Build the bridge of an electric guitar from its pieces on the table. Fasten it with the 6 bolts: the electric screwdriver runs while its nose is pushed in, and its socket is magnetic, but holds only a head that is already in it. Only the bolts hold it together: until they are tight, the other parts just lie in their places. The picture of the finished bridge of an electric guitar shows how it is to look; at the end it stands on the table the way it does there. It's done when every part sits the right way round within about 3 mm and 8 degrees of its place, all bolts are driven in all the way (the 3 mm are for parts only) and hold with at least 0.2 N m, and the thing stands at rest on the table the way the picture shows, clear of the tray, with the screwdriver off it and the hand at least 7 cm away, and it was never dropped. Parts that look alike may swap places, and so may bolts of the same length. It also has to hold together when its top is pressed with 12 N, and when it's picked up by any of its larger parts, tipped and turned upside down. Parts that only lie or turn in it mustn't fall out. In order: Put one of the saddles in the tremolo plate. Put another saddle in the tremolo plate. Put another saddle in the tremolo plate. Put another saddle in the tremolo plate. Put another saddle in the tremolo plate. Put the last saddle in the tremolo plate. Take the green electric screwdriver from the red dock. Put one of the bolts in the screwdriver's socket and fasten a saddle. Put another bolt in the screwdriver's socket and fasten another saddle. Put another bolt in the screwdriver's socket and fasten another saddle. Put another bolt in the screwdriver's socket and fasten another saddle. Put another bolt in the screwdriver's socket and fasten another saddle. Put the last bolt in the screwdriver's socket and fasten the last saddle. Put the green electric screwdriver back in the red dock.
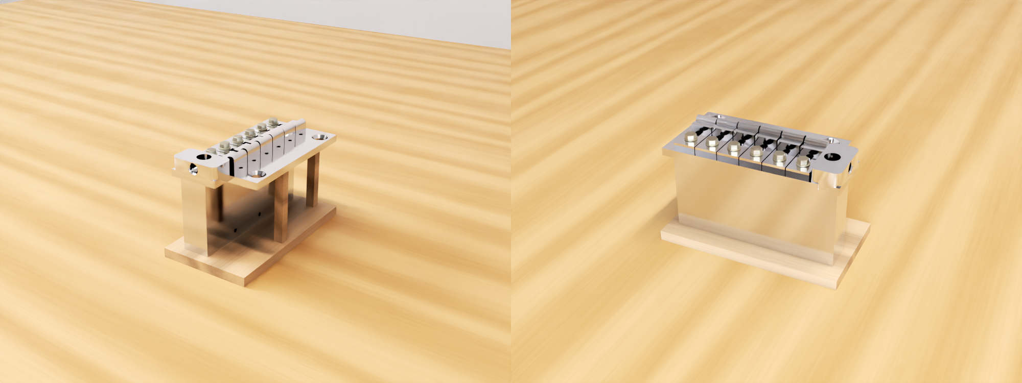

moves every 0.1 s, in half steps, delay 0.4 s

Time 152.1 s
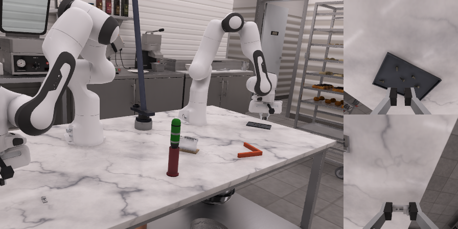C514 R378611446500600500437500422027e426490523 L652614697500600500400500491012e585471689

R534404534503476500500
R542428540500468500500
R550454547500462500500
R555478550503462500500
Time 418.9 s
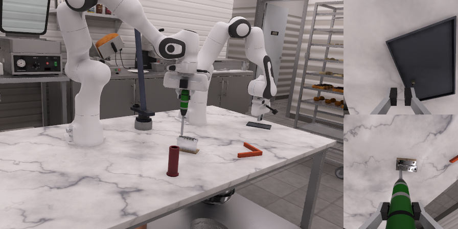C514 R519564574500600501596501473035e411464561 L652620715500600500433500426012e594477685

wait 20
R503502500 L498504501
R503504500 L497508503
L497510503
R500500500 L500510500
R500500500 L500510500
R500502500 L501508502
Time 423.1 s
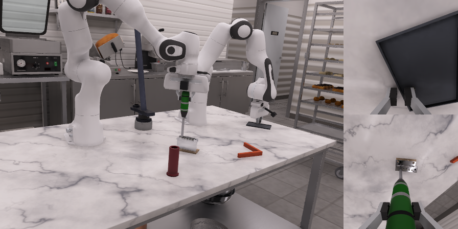C514 R519566574500600501596501473035e412464561 L650624714500600500433500426012e597479685

R500498500 L500496500
L501492502
L501488502
L501486502
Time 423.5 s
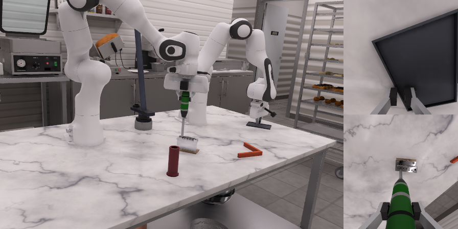C514 R519566574500600501596501473035e413463561 L649624713500600500433500426012e596479685

L501486502
L500486500
L500488500
L500490500
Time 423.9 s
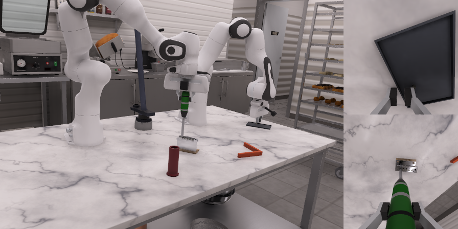C514 R519566574500600501596501473035e413463561 L649622714500600500433500426012e595478685

hold
hold
hold
hold
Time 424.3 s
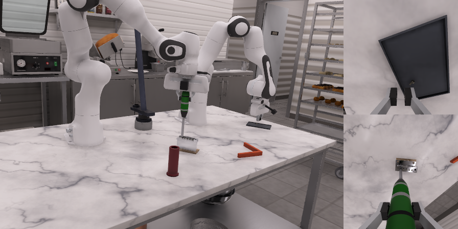C514 R519566574500600501596501473035e413463561 L649619714500600500433500426012e592476685

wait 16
R500500503
R500502503
R501502502
hold
R500500500
hold
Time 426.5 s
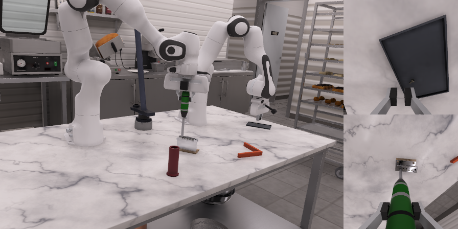C514 R519566575500600501596501473035e413463562 L649619714500600500433500426012e592476685

R500500500
R500500500
hold
hold
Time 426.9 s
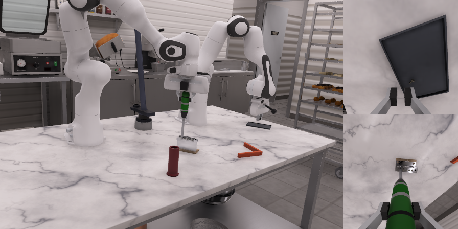C514 R519567575499600501596501473035e413463562 L649619714500600500433500426012e592476685

R500500500
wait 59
L500500500500500500503
R500504500 L500500500503502500500
R499506498 L500498500504508502500
R499510498 L496496498508514504500
R500512500 L493496501511520507495
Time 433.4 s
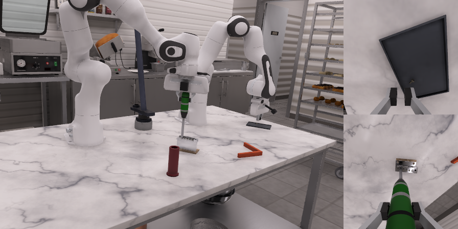C514 R519567575500600501596501473035e413463562 L649619714500600500433500426012e592476685

R500512500 L492496499515524508500
R498512501 L493494501518528509500e489504459
R498514501 L492492499518530509500
R500514500 L492494499519530510500
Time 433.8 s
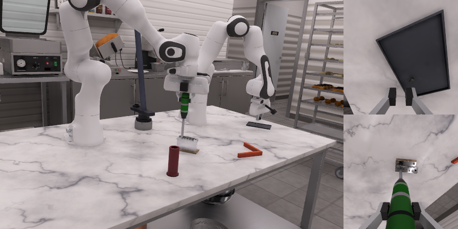C514 R519568574500600501596501473035e414463562 L649618713498600504427502431015e591475683

L492494499519528510500
L493494498518530509500
R498514501 L493496498516528510500
L493498498515526508500
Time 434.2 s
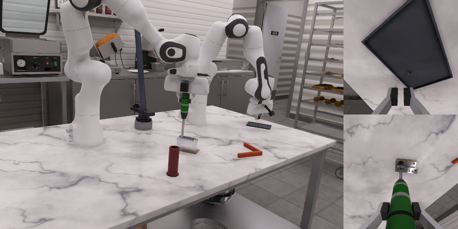C514 R520568575499600501596501473035e414463563 L647617714494598517415504448009e589476676

L494500500514522507500
R497514503 L494502500512518505500
L496504501510514505500
R497514500 L497506500505510503500
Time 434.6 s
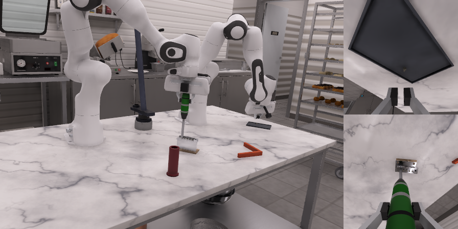C514 R520568574499600501596502473035e415463563 L646616713492595531405502468009e587477668

L498510501504506502500
L500512500
L500508500
R497514500
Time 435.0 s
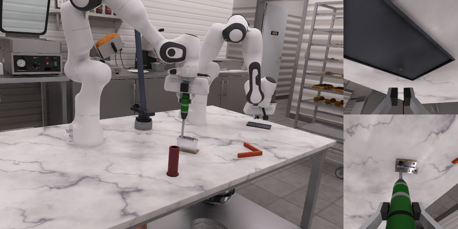C514 R520569575499600501596501473035e415463563 L645616713493592539402500481009e586480661

hold
R497514500
hold
R498514501
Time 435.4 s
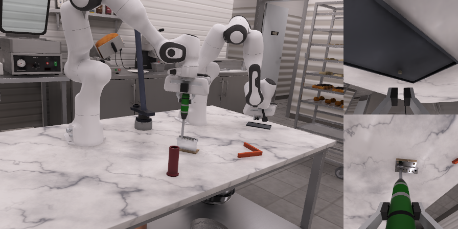C514 R520569574499600501596501473035e415463563 L645618713493591540402500483009e587482660

hold
hold
R497514500
hold
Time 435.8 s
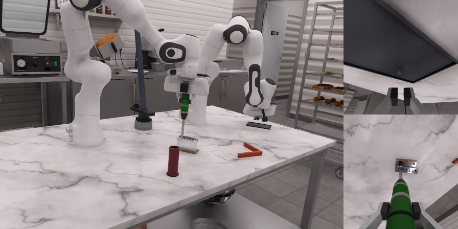C514 R520569574499600501596501473035e415463563 L645618713493591540402500482009e587482660

hold
R498514501
hold
R498514501
